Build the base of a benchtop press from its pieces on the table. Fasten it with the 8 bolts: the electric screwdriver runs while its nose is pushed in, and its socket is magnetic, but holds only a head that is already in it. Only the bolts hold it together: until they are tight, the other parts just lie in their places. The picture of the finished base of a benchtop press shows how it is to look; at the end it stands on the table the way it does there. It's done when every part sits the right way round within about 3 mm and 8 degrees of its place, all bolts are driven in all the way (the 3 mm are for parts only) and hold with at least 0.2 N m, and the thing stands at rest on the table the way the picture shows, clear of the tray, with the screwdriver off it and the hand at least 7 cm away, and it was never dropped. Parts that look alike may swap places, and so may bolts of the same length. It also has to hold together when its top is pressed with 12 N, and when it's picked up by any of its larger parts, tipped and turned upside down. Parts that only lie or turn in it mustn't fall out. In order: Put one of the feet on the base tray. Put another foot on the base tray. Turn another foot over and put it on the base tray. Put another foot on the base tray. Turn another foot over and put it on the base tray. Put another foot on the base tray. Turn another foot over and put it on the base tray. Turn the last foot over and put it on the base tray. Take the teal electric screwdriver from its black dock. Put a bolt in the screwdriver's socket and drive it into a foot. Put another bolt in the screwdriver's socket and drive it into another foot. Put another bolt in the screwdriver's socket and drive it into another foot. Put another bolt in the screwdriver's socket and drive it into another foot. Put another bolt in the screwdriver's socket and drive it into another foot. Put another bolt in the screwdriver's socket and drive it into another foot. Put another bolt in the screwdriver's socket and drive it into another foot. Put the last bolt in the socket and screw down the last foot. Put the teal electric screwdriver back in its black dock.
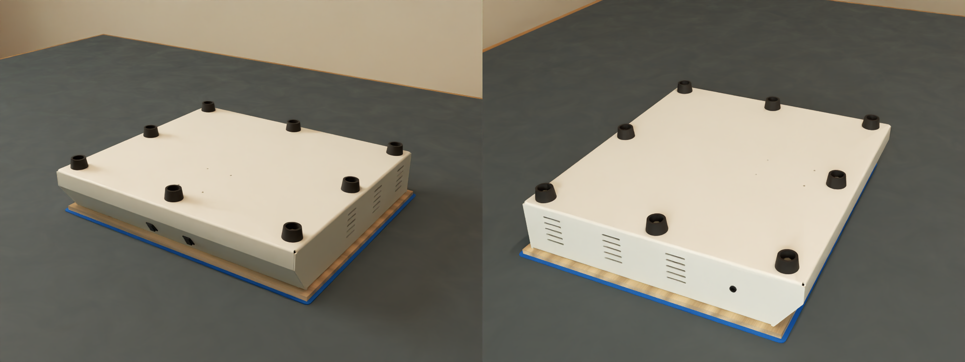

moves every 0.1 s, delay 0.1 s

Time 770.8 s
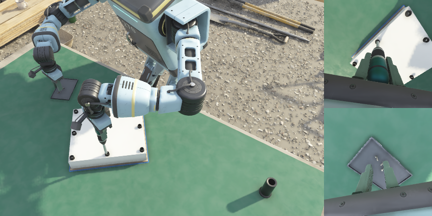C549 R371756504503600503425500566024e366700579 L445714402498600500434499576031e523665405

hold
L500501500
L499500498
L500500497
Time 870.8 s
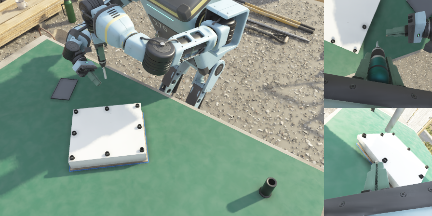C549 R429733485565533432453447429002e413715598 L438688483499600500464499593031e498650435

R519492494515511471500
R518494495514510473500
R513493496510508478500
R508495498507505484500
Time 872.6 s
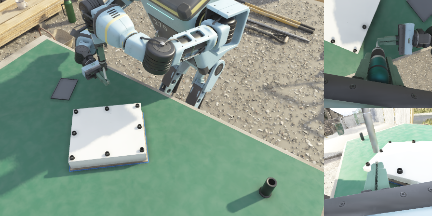C549 R439729483564516425424499435002e416717600 L438689483499600500464499593031e498650435

L505512501
L503510501
L501506501
hold
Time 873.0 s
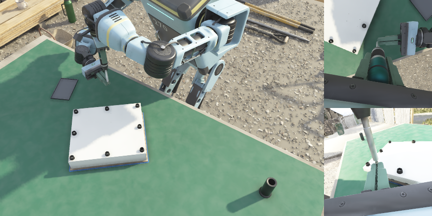C549 R439729483564516425424499435002e416717600 L439693483499600500464499593031e498653434

hold
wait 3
L501500501
hold
L500500500
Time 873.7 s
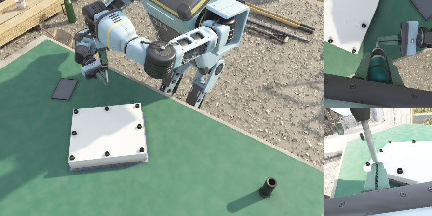C549 R439729483564516425424499435002e416717600 L440694483499600500464499593031e498653434

L499500499
L499501498
hold
hold
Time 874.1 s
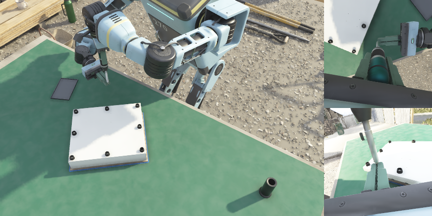C549 R439729483564516425424499435002e416717600 L439694483499600500464499593031e498653434

L500500501
L499500502
hold
hold
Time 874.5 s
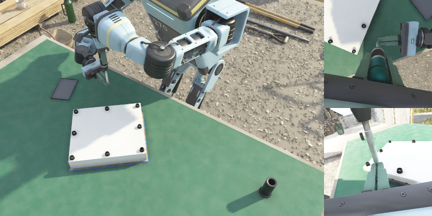C549 R439729483564516425424499435002e416717600 L439694483499600500464500593031e498653434

L501500499
hold
hold
hold
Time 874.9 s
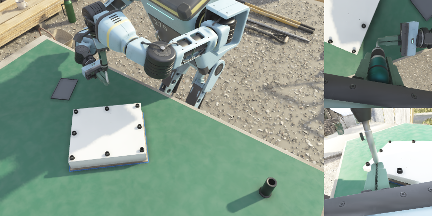C549 R439729483564516425424499435002e416717600 L439694483499600500464499593031e498653434

hold
Le494528504
hold
hold
L500501500
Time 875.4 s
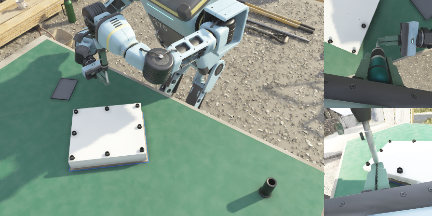C549 R439729482564516425424499435002e416717600 L439694483499600500464499593031e497660435

L500506500e502497498
L500507500
L500505500e502494498
hold
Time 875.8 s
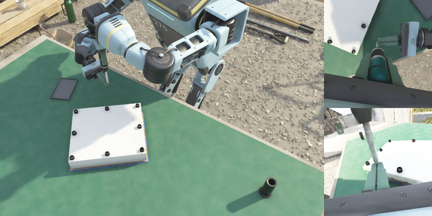C549 R439730483564517425424500435001e416717600 L439695483499600500464499593031e497659434

hold
L500503500
L500503500
L500501501e501496499
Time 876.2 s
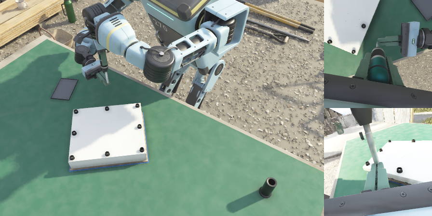C549 R439729483564517425424500435002e416717600 L439695483499600500464499593031e498658434

L500497501
L500497501e502492499
hold
hold
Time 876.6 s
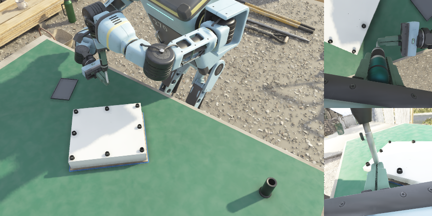C549 R439729483564516425424499435001e416717600 L439694483499600500464500593031e498655434

hold
hold
hold
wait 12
R500500500500500500515
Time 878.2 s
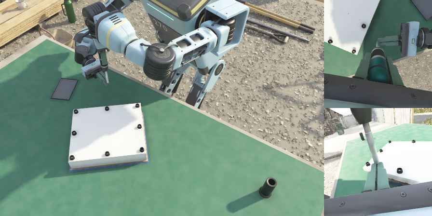C549 R439729483564516425424499435001e416717600 L439695483499600500464500593031e498655434

hold
hold
hold
hold
hold
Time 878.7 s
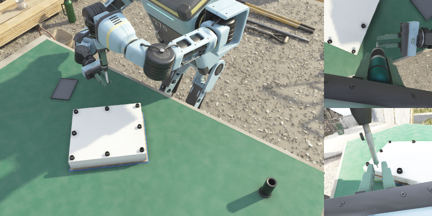C549 R439729483564516425424499435016e416717600 L439695483499600500464499593031e498655434

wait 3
R496499505 L502494496
R491498512 L505489491e508490494
R485496521 L512491481e517484485
R481494530 L518497471
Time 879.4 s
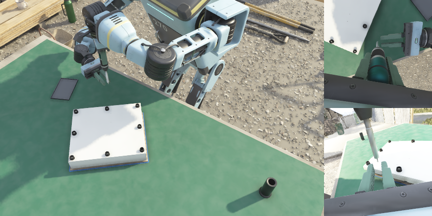C549 R436728486564516425424499435016e416715604 L441692481498600500464499593031e502651431

R478495537 L523504462
R474491541 L524504458e535504473
R475494543e501478533 L524509456
R476493543 L523510456
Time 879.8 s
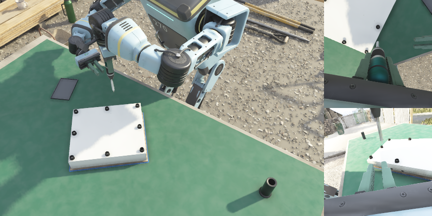C549 R428726500564517425424499435016e415711615 L449693466498600500464499593031e512653422

R476491544 L523510456
R476492544 L523512455
R476491543 L523509454
R476492543 L524510454
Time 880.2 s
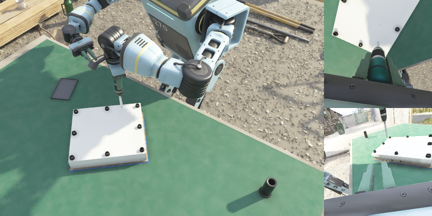C549 R417722519564517425424499435016e416701628 L459698447498600500464499593031e528656414

R478492539 L526509456
R480493535e504486515 L526508457
R485495527e506496510 L525508457e534502494
R489498519e506503505 L523508457
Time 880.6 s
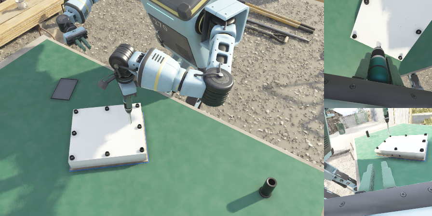C549 R408719536564517425424499435016e418692637 L470702428498600500464499593031e544660409

R493499510 L520507461
L516508469
L512509478
L508510487
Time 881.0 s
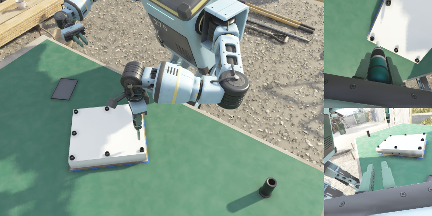C549 R404718541564516425424499435016e419693638 L479707410498600500464499593031e557662408

L504511493
L502511496
L501508499
hold
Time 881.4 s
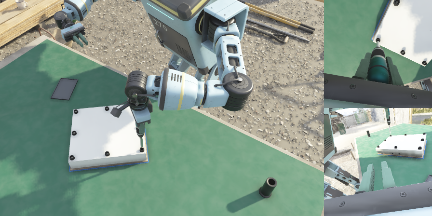C549 R404718541564516425424500435016e419693638 L481712407499600500464499593031e558664408

hold
hold
hold
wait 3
L499500500
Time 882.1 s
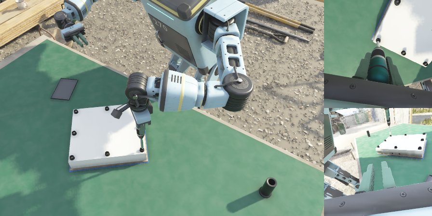C549 R404718541564516425424500435016e419693638 L481712408499600500464499593031e558664408

L498504500
L498507500
hold
hold
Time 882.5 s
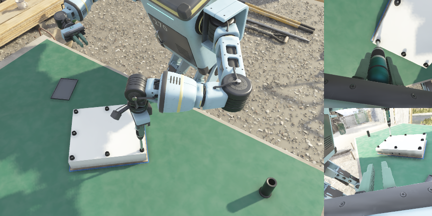C549 R404718541564516425424500435016e419693638 L480714407499600500464499593031e558665408

hold
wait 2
L501500502
L501500503
L500501501
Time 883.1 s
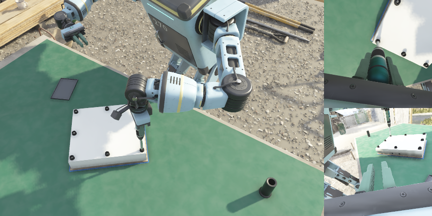C549 R404718541564516425424500435016e419693638 L480714408499600500464499593031e558665408

L500501498
L501501498
L502501498
L501500498
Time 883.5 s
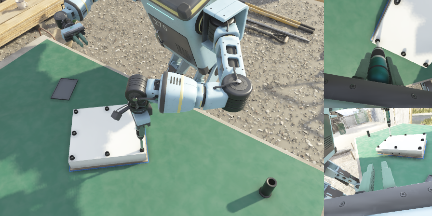C549 R404718541564516425424500435016e419693638 L480714408498600501464498593031e558665408

L499500499
L498500500
L497500500
hold
